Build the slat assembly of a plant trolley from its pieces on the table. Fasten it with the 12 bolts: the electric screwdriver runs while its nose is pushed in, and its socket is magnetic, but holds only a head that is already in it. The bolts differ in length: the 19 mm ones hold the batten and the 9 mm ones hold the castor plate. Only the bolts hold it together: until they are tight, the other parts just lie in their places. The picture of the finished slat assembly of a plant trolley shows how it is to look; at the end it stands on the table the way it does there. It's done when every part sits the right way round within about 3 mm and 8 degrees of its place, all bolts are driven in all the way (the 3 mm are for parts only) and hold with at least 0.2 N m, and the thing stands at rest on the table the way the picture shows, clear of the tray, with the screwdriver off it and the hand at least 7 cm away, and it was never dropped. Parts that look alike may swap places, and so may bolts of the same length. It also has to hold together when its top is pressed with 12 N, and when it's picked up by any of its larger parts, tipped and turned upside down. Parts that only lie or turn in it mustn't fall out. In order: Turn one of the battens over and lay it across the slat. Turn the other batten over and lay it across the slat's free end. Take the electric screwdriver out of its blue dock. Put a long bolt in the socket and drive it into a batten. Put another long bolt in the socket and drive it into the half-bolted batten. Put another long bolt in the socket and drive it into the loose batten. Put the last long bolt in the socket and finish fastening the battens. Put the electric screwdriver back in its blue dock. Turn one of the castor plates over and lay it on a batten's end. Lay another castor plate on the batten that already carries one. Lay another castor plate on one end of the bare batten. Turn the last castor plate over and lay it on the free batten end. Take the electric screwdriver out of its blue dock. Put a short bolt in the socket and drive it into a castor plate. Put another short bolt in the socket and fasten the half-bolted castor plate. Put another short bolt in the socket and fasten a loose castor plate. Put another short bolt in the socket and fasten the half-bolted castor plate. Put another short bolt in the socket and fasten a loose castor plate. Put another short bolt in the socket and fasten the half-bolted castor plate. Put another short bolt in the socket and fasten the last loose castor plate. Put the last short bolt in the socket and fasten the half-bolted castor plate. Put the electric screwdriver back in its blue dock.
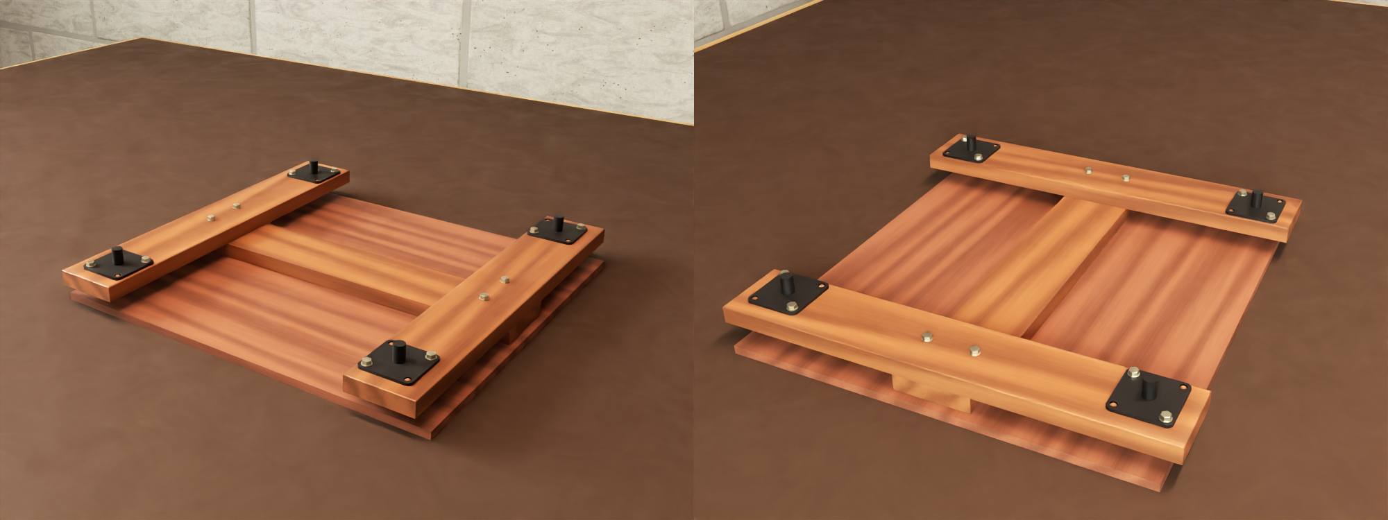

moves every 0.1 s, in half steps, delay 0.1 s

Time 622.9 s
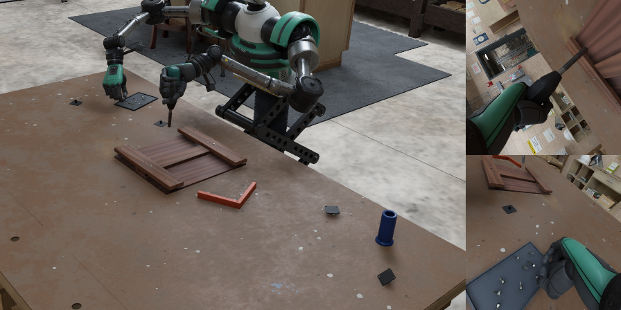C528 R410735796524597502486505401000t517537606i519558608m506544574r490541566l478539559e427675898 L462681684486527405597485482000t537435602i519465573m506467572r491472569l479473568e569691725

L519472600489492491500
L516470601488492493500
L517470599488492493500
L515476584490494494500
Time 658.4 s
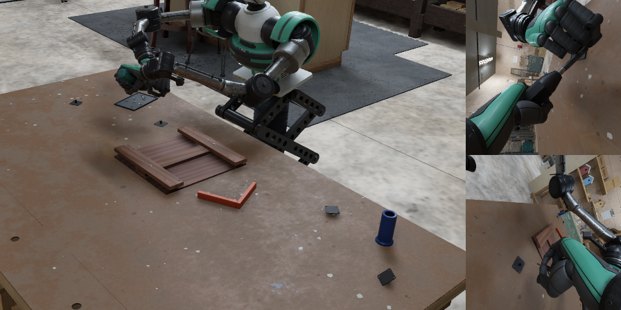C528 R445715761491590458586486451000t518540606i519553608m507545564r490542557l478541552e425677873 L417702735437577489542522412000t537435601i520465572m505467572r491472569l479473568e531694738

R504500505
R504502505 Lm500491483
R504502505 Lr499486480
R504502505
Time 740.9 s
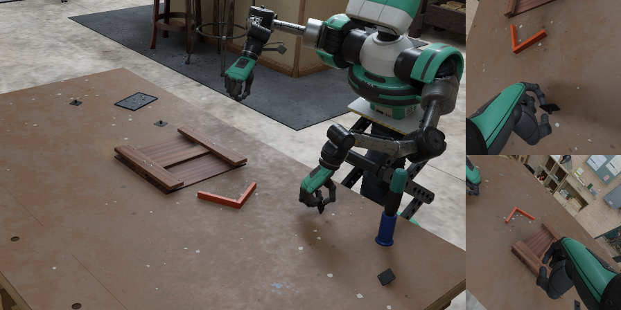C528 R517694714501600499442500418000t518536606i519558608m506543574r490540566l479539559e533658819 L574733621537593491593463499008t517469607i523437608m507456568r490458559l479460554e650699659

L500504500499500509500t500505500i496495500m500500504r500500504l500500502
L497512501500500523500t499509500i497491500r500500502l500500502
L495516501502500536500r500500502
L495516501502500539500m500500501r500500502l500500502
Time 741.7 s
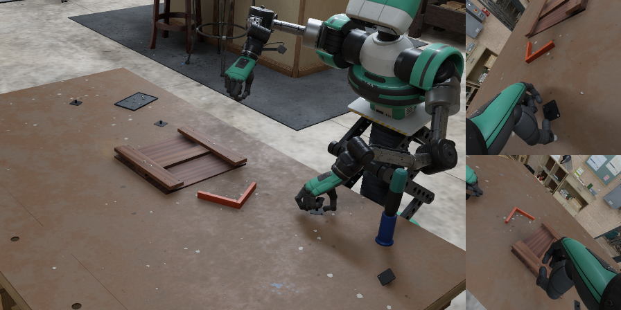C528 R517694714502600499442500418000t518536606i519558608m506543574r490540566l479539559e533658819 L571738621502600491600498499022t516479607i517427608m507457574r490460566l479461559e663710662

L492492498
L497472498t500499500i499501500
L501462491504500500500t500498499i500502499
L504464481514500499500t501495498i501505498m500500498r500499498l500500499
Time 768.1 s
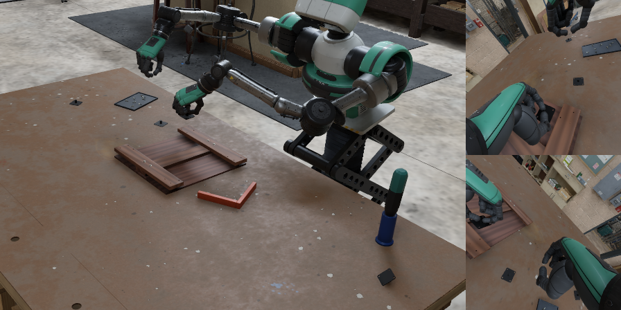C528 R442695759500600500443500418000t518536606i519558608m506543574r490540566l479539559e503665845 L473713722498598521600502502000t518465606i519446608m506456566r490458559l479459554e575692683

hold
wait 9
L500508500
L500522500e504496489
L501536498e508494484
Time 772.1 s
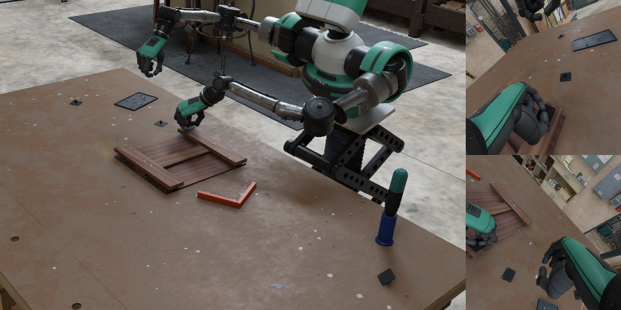C528 R442695759500600500443500418000t518536606i519558608m506543574r490540566l479539559e503665845 L473729732494598518600506501000t518465606i519446608m506456566r490458559l479459554e575691682

hold
L501500498t500497499e499484495
L500502500
L498500499e495484497
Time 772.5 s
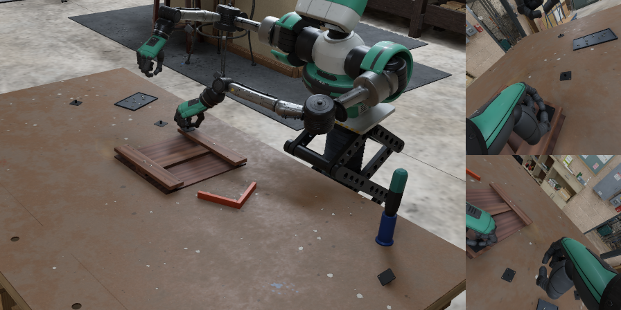C528 R442695759500600500443500418000t518536606i519558608m506543574r490540566l479539559e503664845 L473730732494598518600506501000t518465606i519446608m506456566r490458559l479459554e575689681

L497500501
L499500497e498486496
L501500498
L504500498
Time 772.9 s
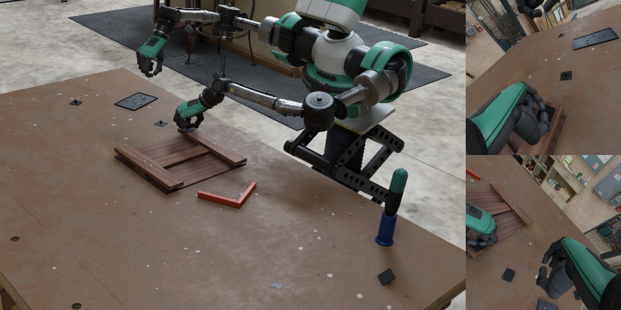C528 R442695759500600500443500418000t518536606i519558608m506543574r490540566l479539559e503664845 L473730731494598518600506501000t518465606i519446608m506456566r490458559l479459554e574686680

hold
L504500500
L502500504
hold
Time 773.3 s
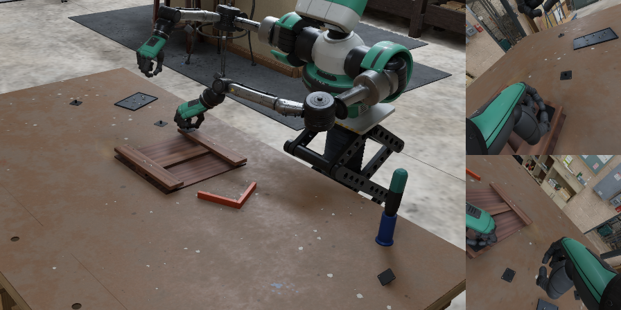C528 R442695759500600500443500418000t518536606i519558608m506543574r490540566l479539559e503664845 L473730732493598518600507501000t518464606i519446608m506456566r490458559l479459554e575686680

L499500502
Lt500498499i500503498
L500498500t500499500i500501500
L500496500t500501500i500499500
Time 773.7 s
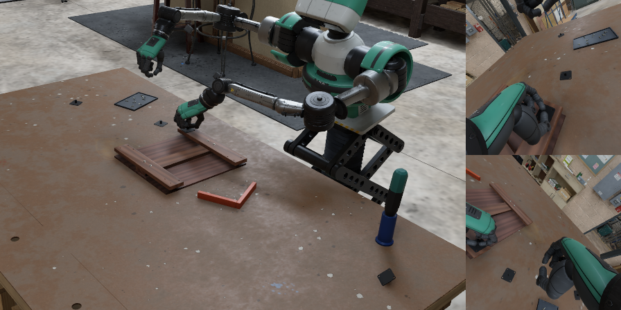C528 R442695759500600500443500418000t518536606i519558608m506543574r490540566l479539559e503664845 L473730732494598518600506501000t518465606i519446608m506456566r490458559l479459554e575686680

Lt500501500i500498500
Lt500502500i500498500
Lt500503500i500497500
Lt500506501i499492500m500500502r500501502l500501502
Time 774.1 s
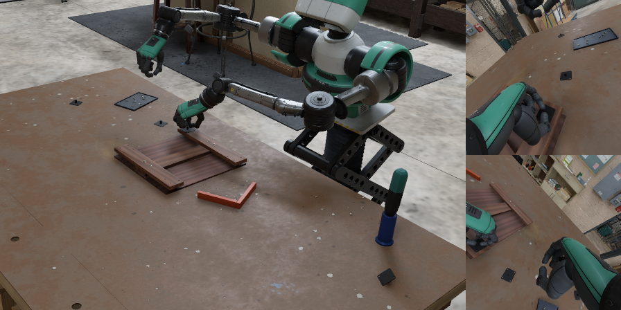C528 R442695759500600500443500418000t518536606i519558608m506544574r490540566l479539559e503664845 L473730732494598518600506501002t518466606i519444608m506456566r490458559l479459554e575686680

Lt500504500m500501505r500502503l500501504
Lt500501500m500500505r501502503l500501504
Lm500500505r500500504l500501503
Lm500500503r500500504l500501502
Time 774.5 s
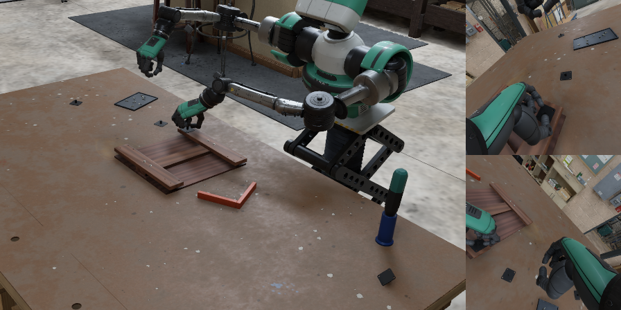C528 R442695759500600500443500418000t518536606i519558608m506544574r490540566l479539559e503664845 L473730732494598518600506501009t518470607i518436608m506456571r490460562l479460558e574686680

Li500500499
Lm500500501
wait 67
R497504498500498500500 L500490500
R486518492498496496500 L500470500
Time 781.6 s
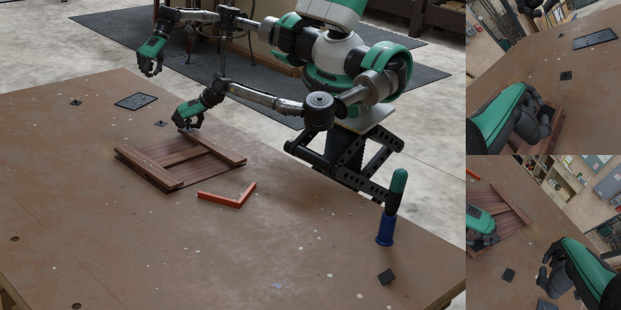C528 R442695759500600500443500418000t518536606i519558608m506544574r490540566l479539559e503664845 L473730732494598518600506501009t518470607i518436608m506456574r490460566l479461559e574686680

R475536483495492492500 L507450492498498499500
R463552476493486491500 L520442470498496499500
R465564477492482490500 L535444449497494498500e528472449
R479578488493480489500 L549460429497490498500
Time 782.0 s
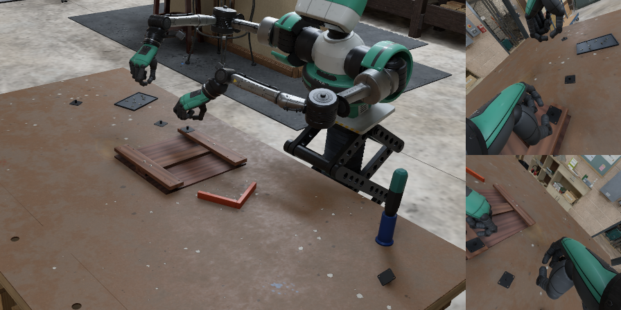C528 R436703755505600497450500414000t518536606i519558608m506544574r490540566l479539559e500665841 L476720728493598517600506503009t518470607i518436608m506456574r490460566l479461559e575682677

R498584503492480486500 L558470418495488497500
R517578522492480486500 L562474416495488497500e560486438
R528568531495484490500 L564474417496488495500
R523562528497488493500 L562478416496488495500
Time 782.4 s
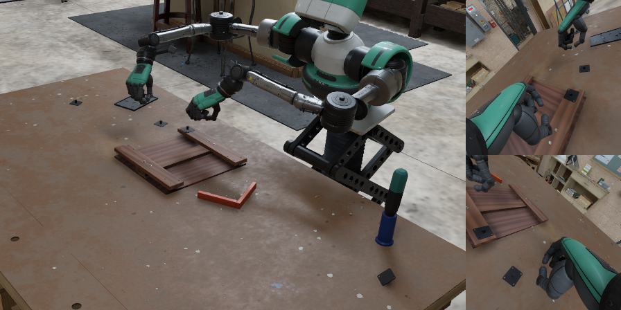C528 R437720757516599494463500407000t518536606i519558608m506544574r490540566l479539559e498670837 L488713711493599513599505511009t518470607i518436608m506456574r490460566l479461559e586679664

R513554517499492495500 L559480414496488495500
R506544506 L560480412496490495500e568484457
R503530499 L564480413496490495500
R503514499 L565478415495488497500
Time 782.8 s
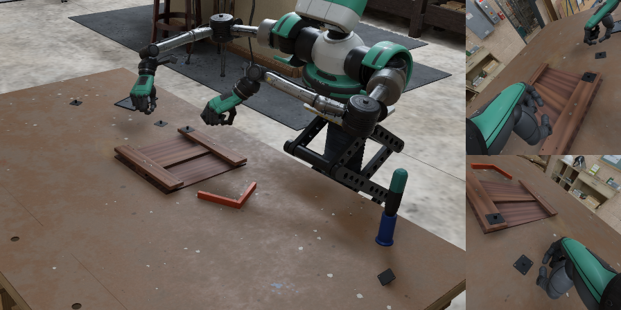C528 R440731759519598494467501405000t518536606i519558608m506544574r490540566l479539559e499672839 L501709693495599510598503519009t518470607i518436608m506456574r490460566l479461559e600676654

L563480419495488497500
L561478418496488495500e571484475
L562476416496488495500
L564474417496488495500
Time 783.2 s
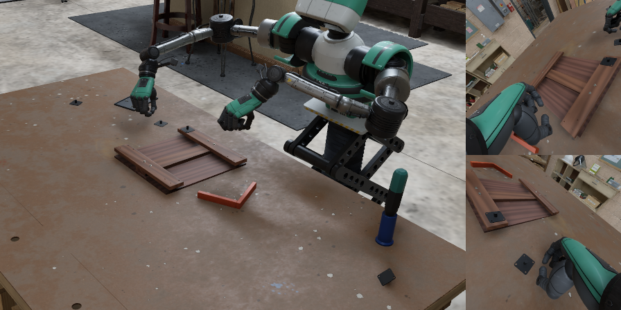C528 R440732759519598494467500406000t518536606i519558608m506544574r490540566l479539559e499673839 L514704676496600506596502528009t518470607i518436608m506456574r490460566l479461559e615674648

L563474419496488495500
L560474419495488497500
L560478419495488497500e566484495
L559478421495490497500
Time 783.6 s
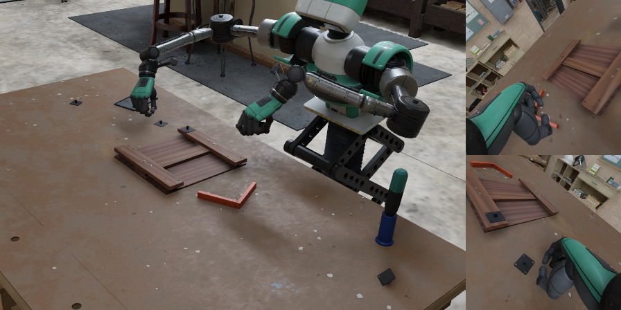C528 R440732759519598494467500406000t518536606i519558608m506544574r490540566l479539559e499673839 L527699659497600503593502536009t518470607i518436608m506456574r490460566l479461559e630671645

L552478429497490498500
L539484446498492496500
L525490466
L512494484498498499500
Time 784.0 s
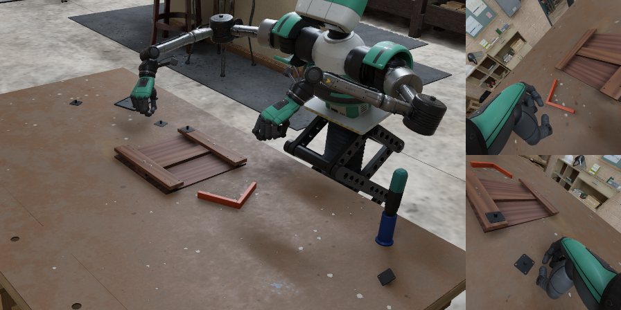C528 R440732759519598494467500406000t518536606i519558608m506544574r490540566l479539559e499673839 L537696645499600500591501542009t518470607i518436608m506456574r490460566l479461559e641669645

hold
hold
hold
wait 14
R511504497
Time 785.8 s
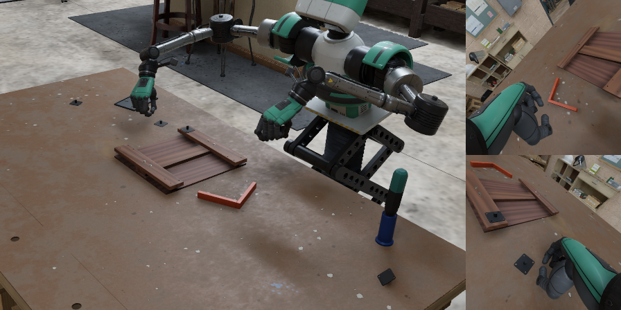C528 R440732759519598494467500406000t518536606i519558608m506544574r490540566l479539559e499673839 L538695644499600500591501542009t518470607i518436608m506456574r490460566l479461559e642669645

R526510492
R537514489
R538514488t500498500i500501500
R527512493
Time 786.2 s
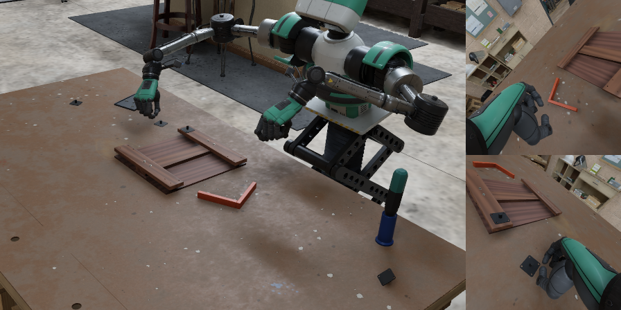C528 R444734758519598494467500406000t518536606i519558608m506544574r490540566l479539559e501673841 L538695644499600500591501542009t518470607i518436608m506456574r490460566l479461559e642669645

R515510495t500498500i500502500
R505508499t500498500i499502500
R501510498
R501512498t500498500i499502500
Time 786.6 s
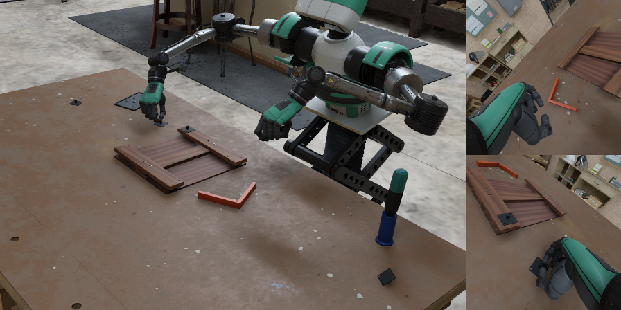C528 R448736757519598494467500406002t517535606i518559608m506544574r490540566l479539559e501673842 L538695644499600500591501542009t518470607i518436608m506456574r490460566l479461559e642669645

R503512499t500498500i500502500
hold
R502502501
hold
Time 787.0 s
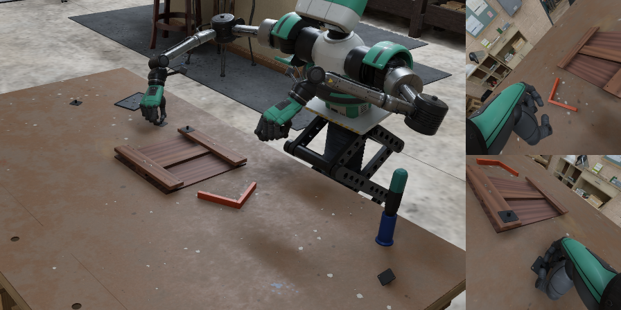C528 R448738757519598494467501406006t517532606i518562608m506544574r490540566l479539559e501673842 L538695644499600500591501542009t518470607i518436608m506456574r490460566l479461559e642669645

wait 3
Rt500505500i500495500
hold
Ri500495500
Ri501495500
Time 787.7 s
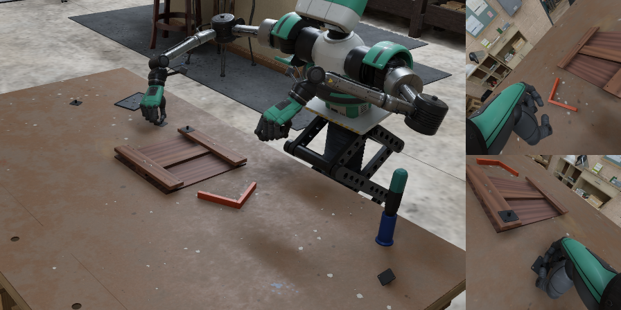C528 R448739757519598494467500406001t517535606i518559608m506544574r490540566l479539559e501673842 L538695644499600500591501542009t518470607i518436608m506456574r490460566l479461559e642669645

Ri501495500
Rt500498499i500499499m500500499
Rt500500498i500499498m500500497r500500497l500500498
R500500500t501501498
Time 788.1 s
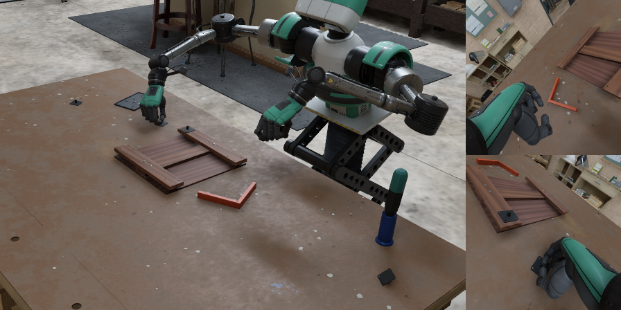C528 R448738757519598494467500406000t517535606i519556608m506544574r490540566l479539559e501673842 L538695644499600500591501542009t518470607i518436608m506456574r490460566l479461559e642669645

Rt501504499i501497499m500500497r500500497l500500497
Rm500500497r500500497
Rt500502500m500500497l500500498
Ri500497499m501500497r500501498l500501498
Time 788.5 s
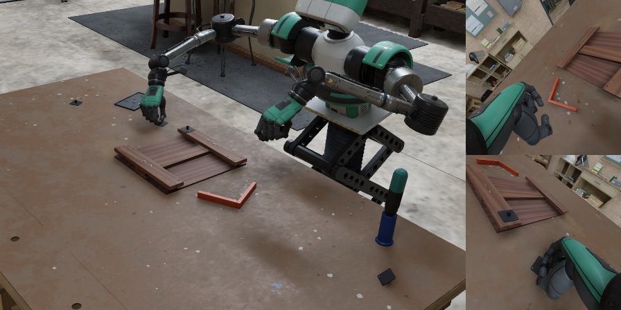C528 R448739757519598494467500406000t518536605i519555608m506544570r490540562l479539556e501673842 L538695644499600500591501542009t518470607i518436608m506456574r490460566l479461559e642669645

Rt500502499m501500497r500501498
Rt500503499
Rl500501499
hold
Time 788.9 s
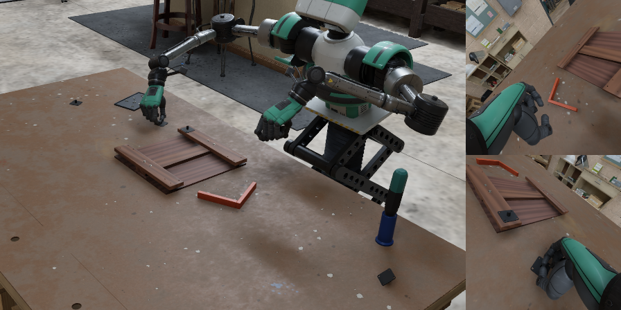C528 R448739757519598494467500406000t517536606i519555608m507544566r490541559l479541554e501673842 L538695644499600500591501542009t518470607i518436608m506456574r490460566l479461559e642669645

hold
hold
hold
hold
hold
hold
hold
hold
hold
hold
hold
hold
hold
hold
hold
hold
hold
Rt501503499
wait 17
R501486498 L507500492
R500462496 L519500481
R510444483500502500500 L531498465
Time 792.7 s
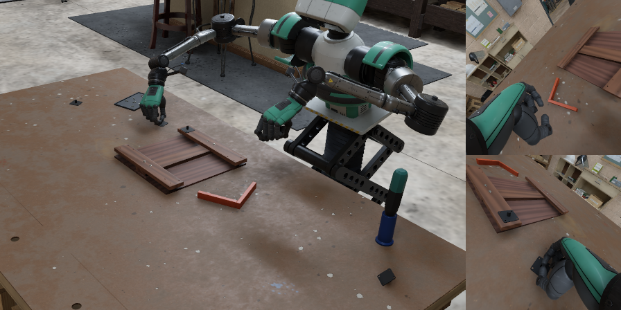C528 R448738756519598494467500406000t518536606i519555608m507544566r490541559l479541554e501673842 L538695644499600500591501542009t518470607i518436608m506456574r490460566l479461559e643669645

R531440465500506500500 L538498455
R549454445500508500500e500484500 L538498455
R560474431500510500500 L531498465
R568486422500510500500 L518498478
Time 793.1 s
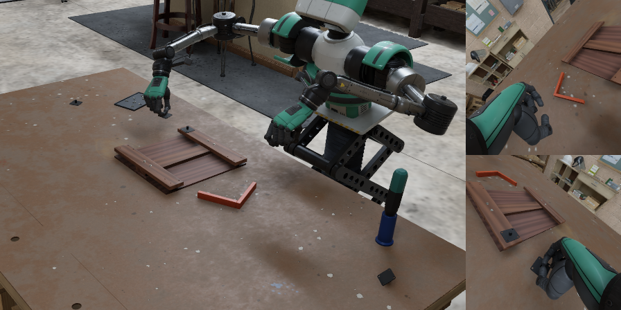C528 R454727750519598493464500407000t518536606i519555608m507544566r490541559l479541554e502671843 L545695635499600500591501542009t518470607i518436608m506456574r490460566l479461559e650669647

R573490418500510500500 L508502491
R573486418500512500500
R573488420500512500500e479496464
R573490420500512500500t500502499i501497498
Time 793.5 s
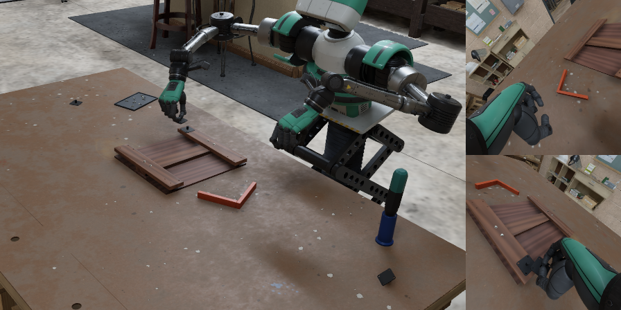C528 R468724733518598492457501410000t518536606i519555608m507544566r490541559l479541554e499671838 L548695632499600500591501542009t518470607i518436608m506456574r490460566l479461559e652668647

R572490419498512499500
R570488418498512499500
R571490421500512500500e476496432
R572490422499512502500
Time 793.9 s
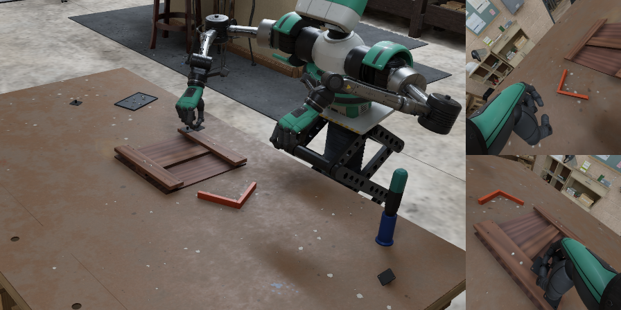C528 R484722716518598490449500414000t518536606i519555608m507544566r490541559l479541554e494671827 L548695632499600500591501542009t518470607i518436608m506456574r490460566l479461559e652669647

R571488421499512502500
R569492425500512500500
R561502434500510500500e491498418
R542516453500506500500 Le500494500
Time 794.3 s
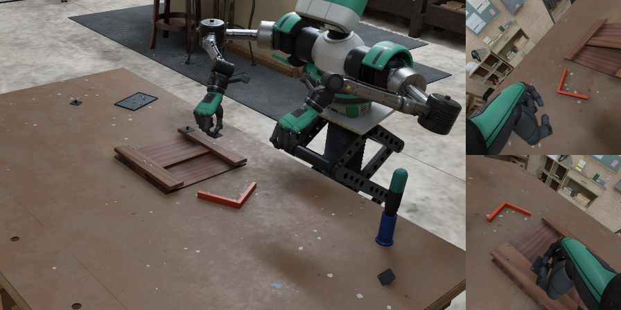C528 R498720699516598488442500419000t518536606i519555608m507544566r490541559l479541554e490670810 L548695632499600500591501542009t518470607i518436608m506456574r490460566l479461559e652669647

R521528477
R506528494
R502518501
hold
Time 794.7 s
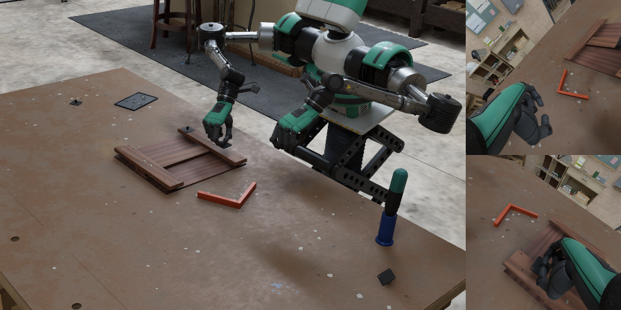C528 R504725693516598488440500420000t518536606i519555608m507544566r490541559l479541554e490671802 L548695632499600500591501542009t518470607i518436608m506456574r490460566l479461559e652668647

hold
hold
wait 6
Rt501503499
hold
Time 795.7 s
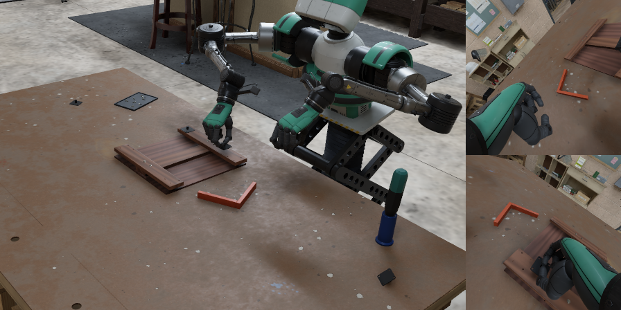C528 R504726693516598488440500420000t518536606i519555608m507544566r490541559l479541554e490672802 L548695632499600500591501542009t518470607i518436608m506456574r490460566l479461559e652668647

hold
hold
hold
R507500497500502500500
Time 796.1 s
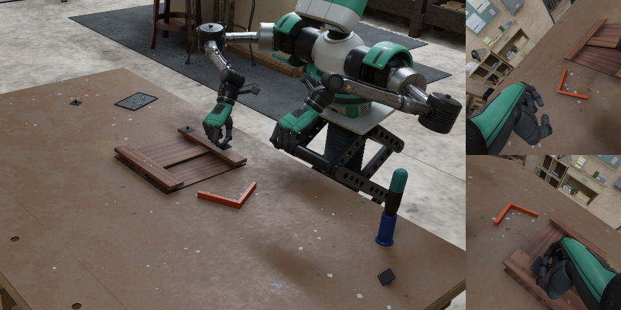C528 R504726693516598488440500420000t518536606i519555608m507544566r490541559l479541554e490672802 L548695632499600500591501542009t518470607i518436608m506456574r490460566l479461559e652668647

R520502486499502502500
R532506477499504502500
R540510473498504503500
R537514473498504503500
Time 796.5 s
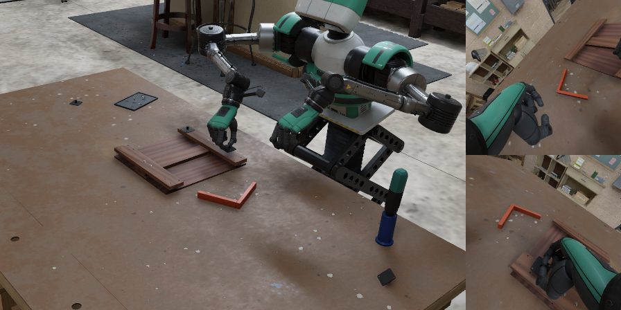C528 R509727690515598487438499421000t518536606i519555608m507544566r490541559l479541554e490673798 L548695632499600500591501542009t518470607i518436608m506456574r490460566l479461559e652668647

R523518481
R506518490
R499514497
hold
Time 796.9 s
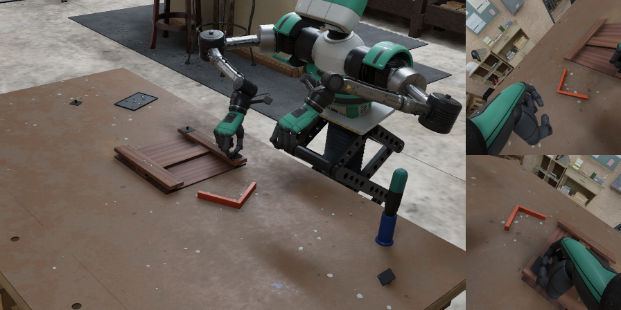C528 R513730686513598486437498422000t518536606i519555608m507544566r490541559l479541554e491675792 L548695632499600500591501542009t518470607i518436608m506456574r490460566l479461559e652668647

R500502500
R497500501
R497502501
hold
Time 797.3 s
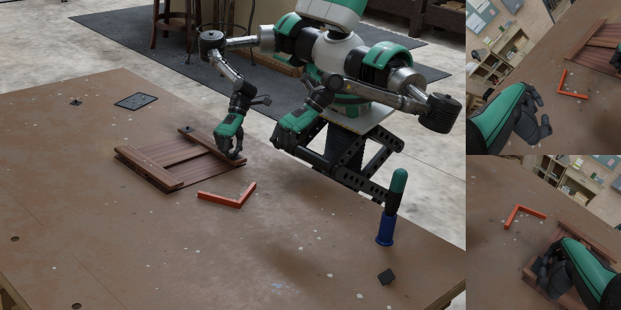C528 R512731686513598486437498422000t518536606i519555608m507544566r490541559l479541554e491676792 L548695632499600500591501542009t518470607i518436608m506456574r490460566l479461559e652668647

R497500501
R497500498t500502499i500497499
hold
R501500498
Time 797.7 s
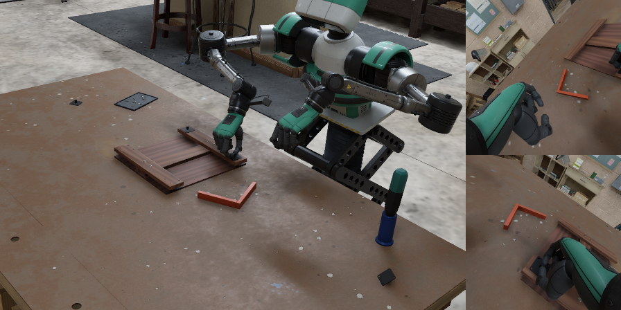C528 R512731686513598486437498422000t519536606i519554607m507544566r490541559l479541554e491676792 L548695632499600500591501542009t518470607i518436608m506456574r490460566l479461559e652668647

R503502499
hold
Rt500503499
R503502502
R502502501
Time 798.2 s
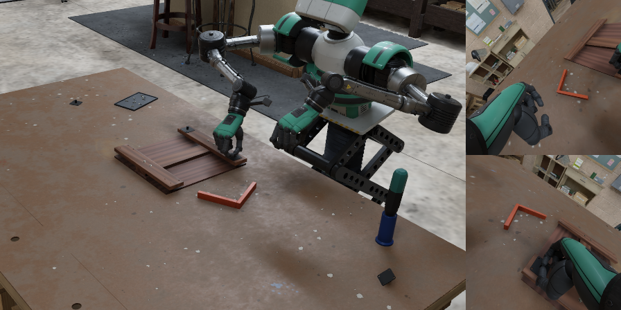C528 R512731686513598486437497422000t518535606i519554607m507544566r490541559l479541554e491676792 L548695632499600500591501542009t518470607i518436608m506456574r490460566l479461559e652668647

Rt500502499i500499499
R500498500t500499500i500499500
Ri500501500
Rt500497500i500502500
Rt500497500i500503500
Rt500494500i499509500m500500504r500499503l500499503
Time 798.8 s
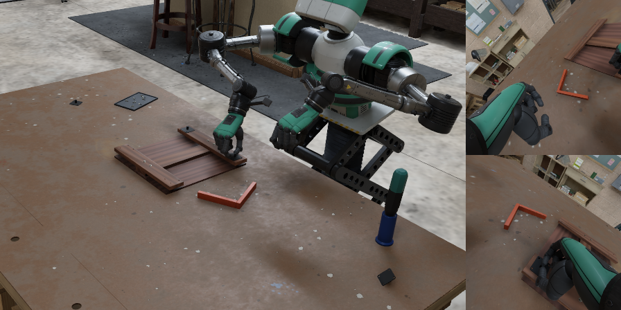C528 R512731686513598486437498422000t518535606i519555607m507544566r490541559l478541554e491676792 L548695632499600500591501542009t518470607i518436608m506456574r490460566l478461559e652668647

Rt500496500m499500506r500499505l500499504
Rt500498500m499500506r500499505l500499504
Rl500499503
Rt500501501m500500502r500500502
